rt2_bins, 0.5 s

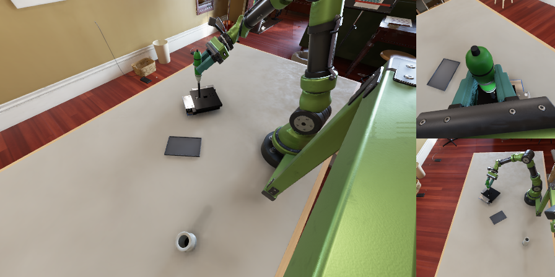R 446 13 220, 41 73 -55, 88 -48 2, 31. Camera 28 444 537, 38 -45 -81, -76 -65 0

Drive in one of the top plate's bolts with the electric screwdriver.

0 129 129 128 128 129 128 254
